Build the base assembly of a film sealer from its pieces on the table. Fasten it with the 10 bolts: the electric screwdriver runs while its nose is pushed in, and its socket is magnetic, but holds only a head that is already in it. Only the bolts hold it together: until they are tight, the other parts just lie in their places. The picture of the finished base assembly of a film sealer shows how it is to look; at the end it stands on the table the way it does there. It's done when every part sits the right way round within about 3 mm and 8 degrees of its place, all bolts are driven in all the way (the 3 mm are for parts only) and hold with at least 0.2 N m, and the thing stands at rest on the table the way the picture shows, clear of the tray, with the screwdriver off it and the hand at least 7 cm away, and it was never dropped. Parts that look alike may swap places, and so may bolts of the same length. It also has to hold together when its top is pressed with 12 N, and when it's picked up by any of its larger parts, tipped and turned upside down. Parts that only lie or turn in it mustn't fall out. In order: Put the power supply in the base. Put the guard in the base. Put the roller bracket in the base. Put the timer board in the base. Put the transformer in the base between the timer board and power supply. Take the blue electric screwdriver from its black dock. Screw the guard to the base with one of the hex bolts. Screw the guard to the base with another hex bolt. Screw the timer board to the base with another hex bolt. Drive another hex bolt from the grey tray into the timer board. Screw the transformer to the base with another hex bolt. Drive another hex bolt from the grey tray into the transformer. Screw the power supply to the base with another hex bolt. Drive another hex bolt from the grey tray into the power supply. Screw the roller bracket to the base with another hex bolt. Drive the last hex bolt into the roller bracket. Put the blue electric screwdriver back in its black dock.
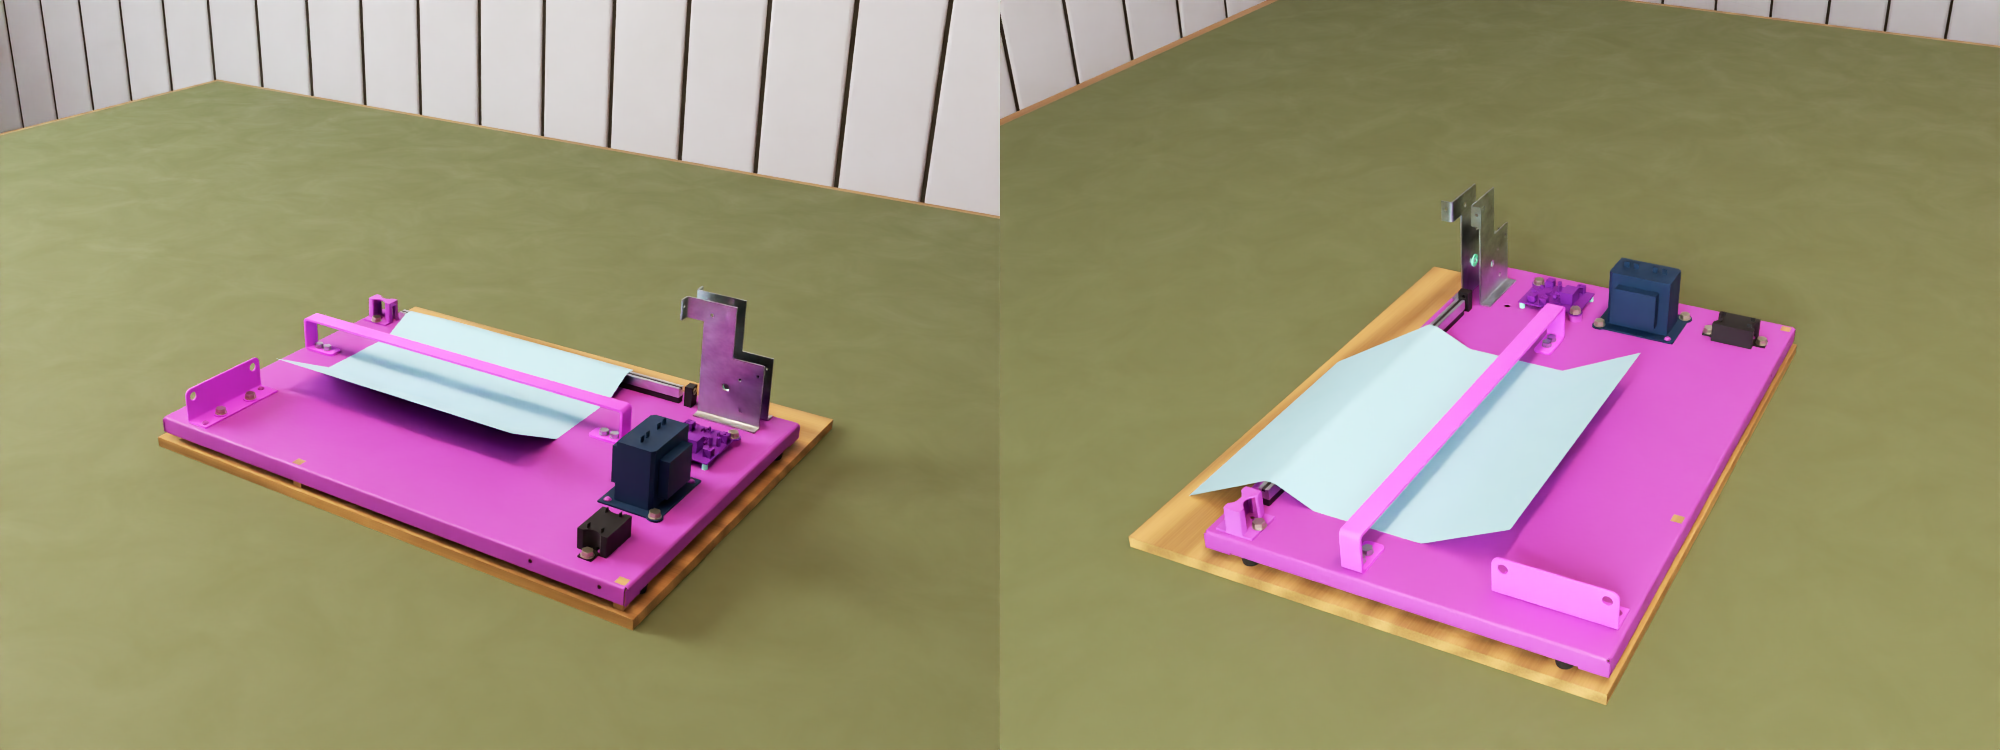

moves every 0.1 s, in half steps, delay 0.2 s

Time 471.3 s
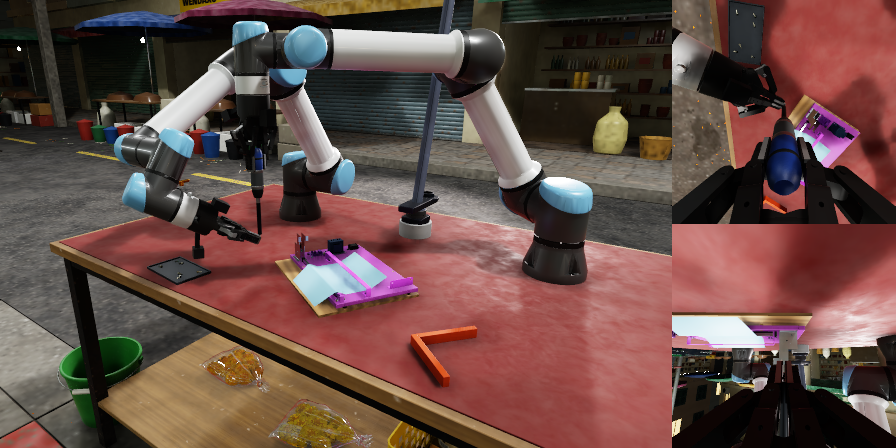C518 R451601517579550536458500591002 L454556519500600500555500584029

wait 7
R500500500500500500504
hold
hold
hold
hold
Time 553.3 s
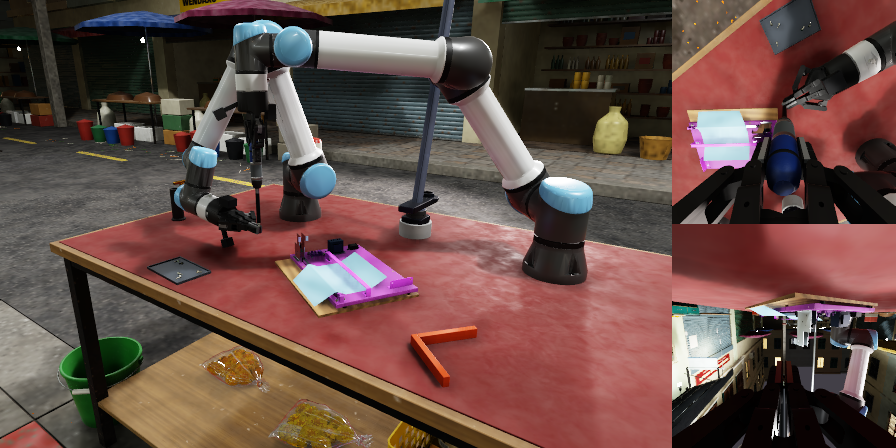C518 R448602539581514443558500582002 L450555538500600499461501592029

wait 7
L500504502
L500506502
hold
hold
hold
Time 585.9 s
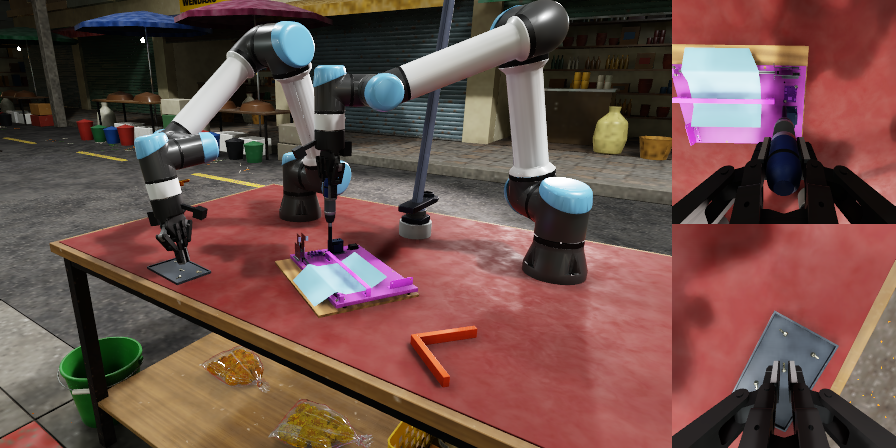C518 R404615519517598496478500402009 L497577538500600499458501591029

hold
hold
hold
hold
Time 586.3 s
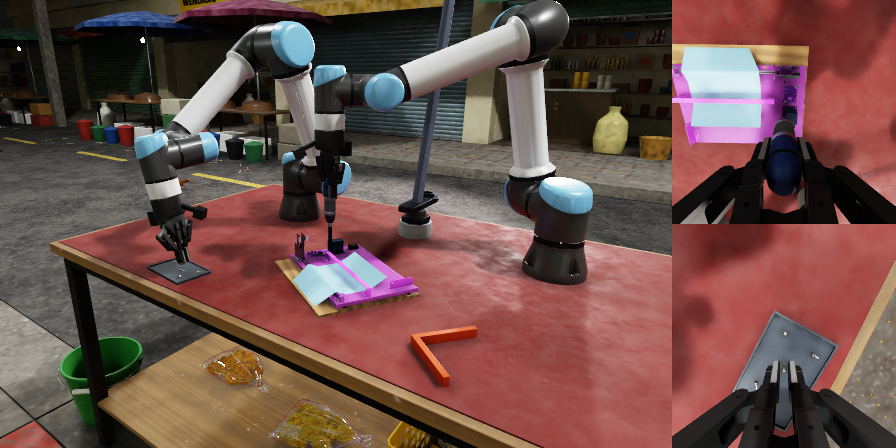C518 R404615519517598496478500402009 L497577538500600499457501590029

hold
hold
hold
hold
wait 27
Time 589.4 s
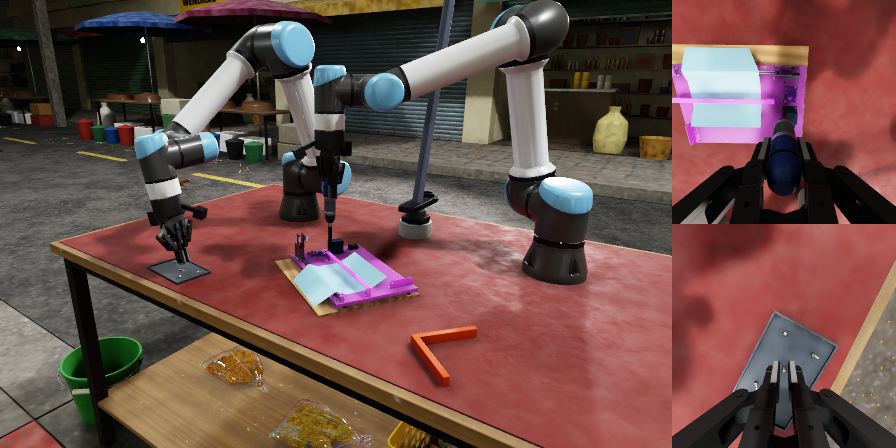C518 R404615519517598496478500402009 L497577538500600499458501591029

hold
hold
hold
hold
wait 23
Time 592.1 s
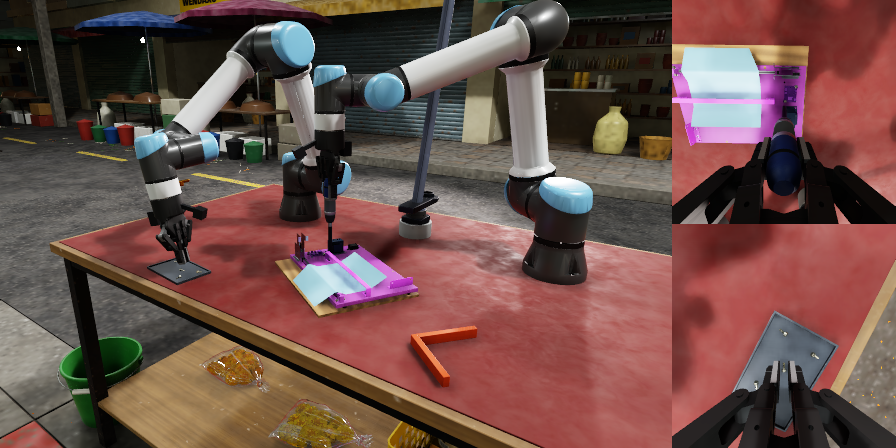C518 R404615519517598496478500402009 L497577538500600499458501591029

hold
hold
hold
hold
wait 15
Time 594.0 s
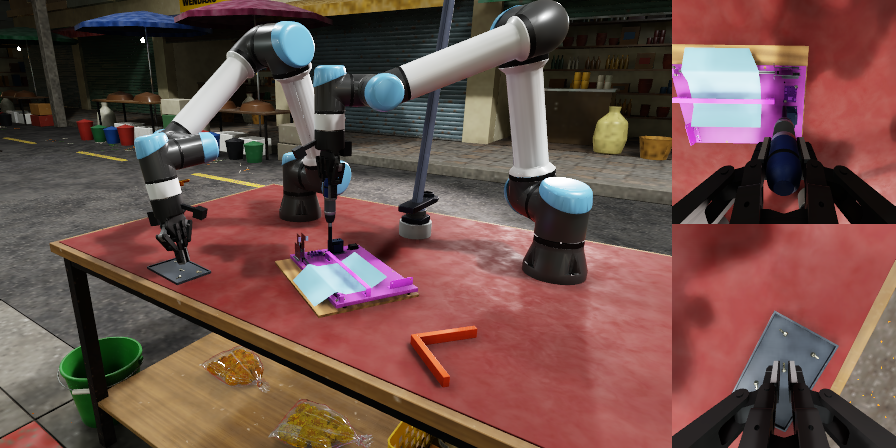C518 R404615519517598496478500402009 L497577538500600499458501591029

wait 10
R500502500
R500504500
R502510500
R504514501500498500500
R504518501
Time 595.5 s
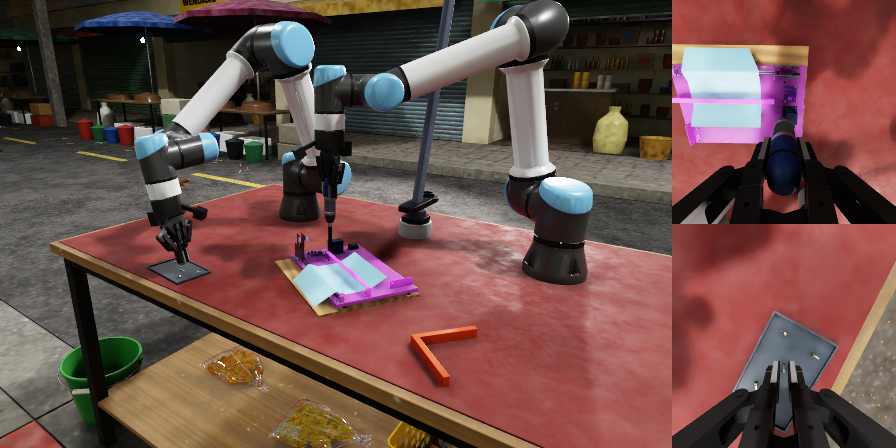C518 R404615519517598496478500402009 L497577538500600499458501591029

R504518501500498500500
R502514500
R500510500
R500508500
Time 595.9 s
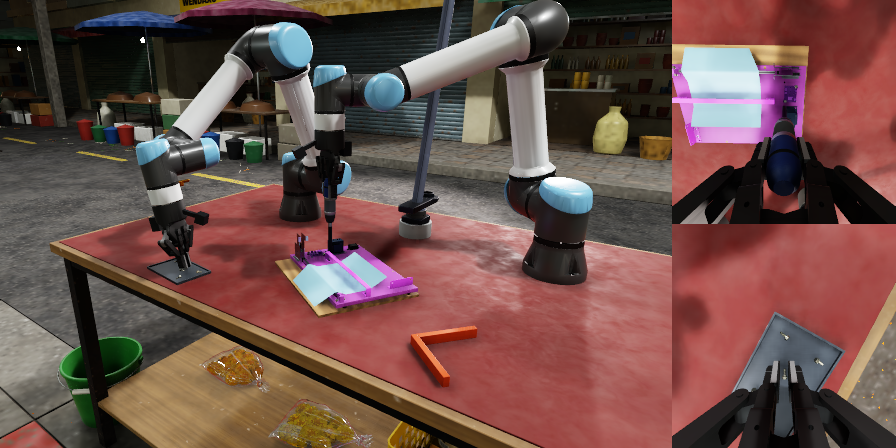C518 R405619519517598497479500402009 L497577538500600499458501591029

hold
R502502498
hold
hold
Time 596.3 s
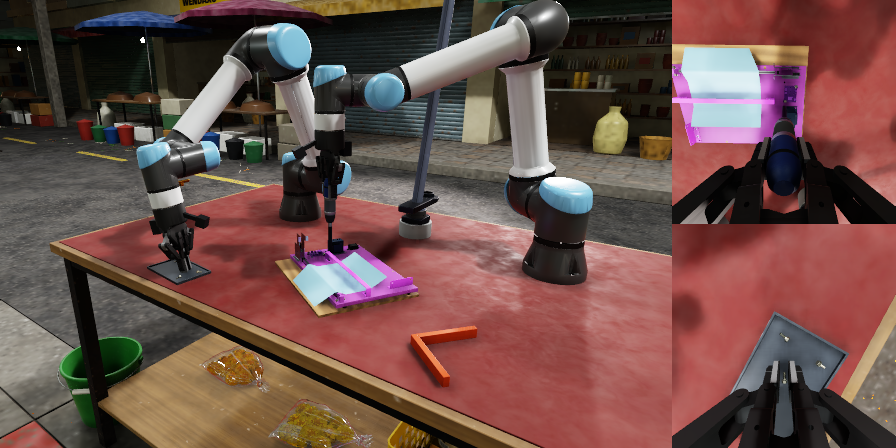C518 R405621519517598496479500402009 L497577538500600499458501591029

R500502500
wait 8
R500502500500500500495 L502504500
R500502500500500500495 L502498500
R500502500500500500495 L502496500
hold
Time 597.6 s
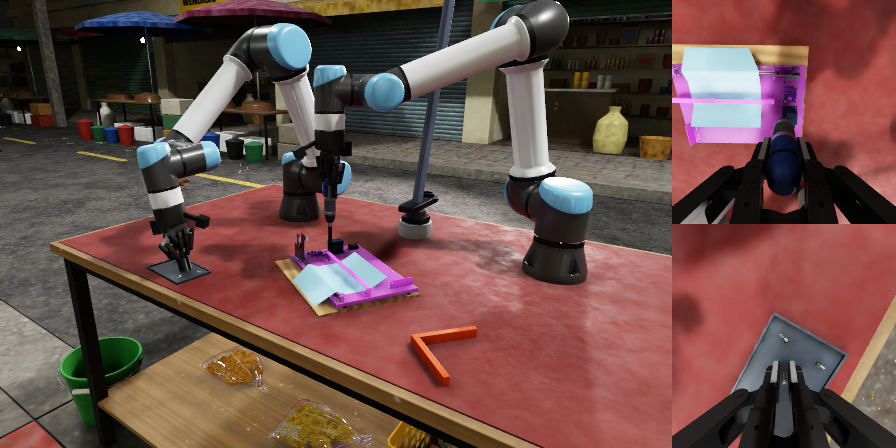C518 R405621519517598496479500402009 L497577538500600499458501591029

L500498500500504500500
L500498500500520500500
L500498500500536500500
L500498500500546500500
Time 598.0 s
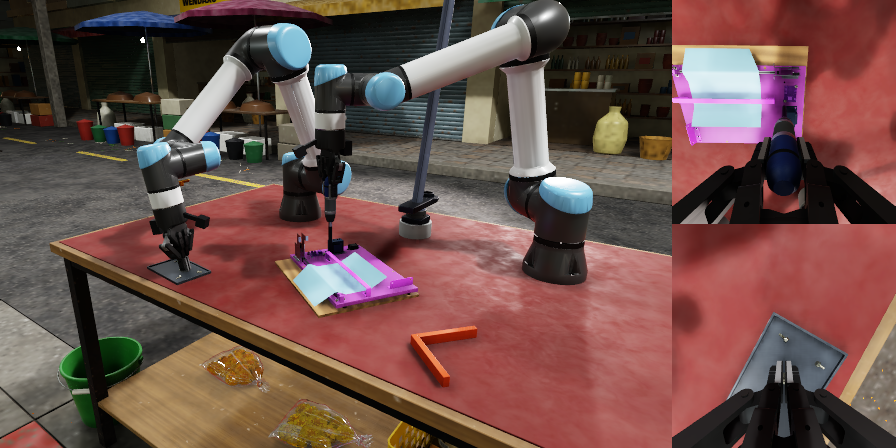C518 R405621519517598496479500402002 L497577538500600499459501591029

L500498500500550500500
L500498500500554500500
L498498500500558500500
L500498500500558500500
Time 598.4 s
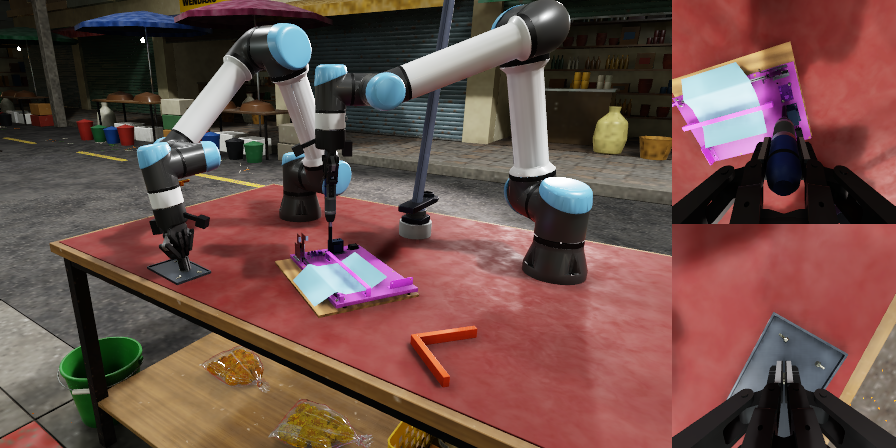C518 R405621519517598496479500402002 L497577538500600499490501599029

L500498500500558500500
L500498500500554500500
L500498500500550500500
L502498498500546500500
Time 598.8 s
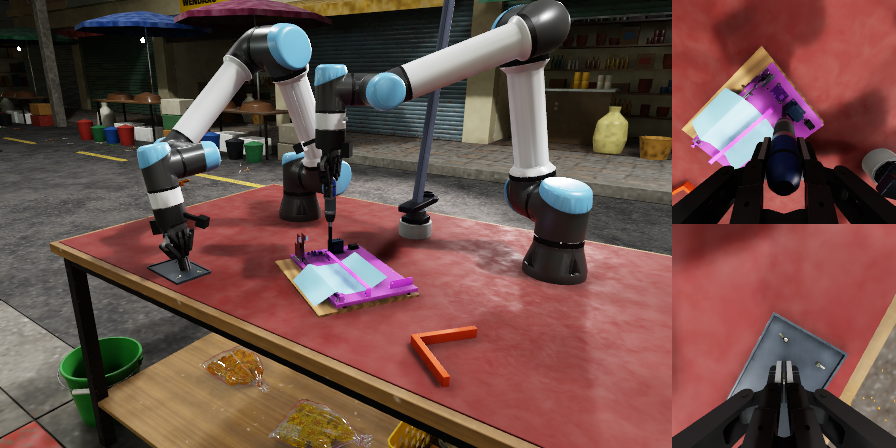C518 R405621519517598496479500402002 L497577538500600500534501594029

L500500498500536500500
L500504500500518500500
L500506500
L500510500
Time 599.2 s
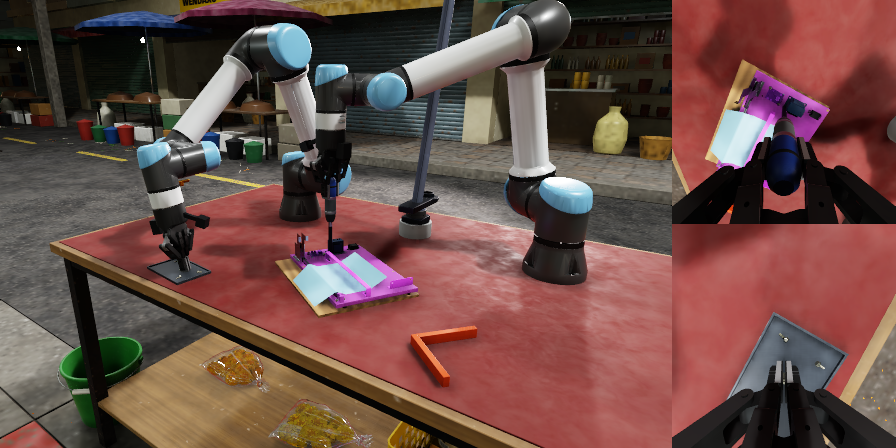C518 R405621519517598496479500402002 L497577537499600500564500577029

L500510498
hold
L502506500
L502506500498502500500
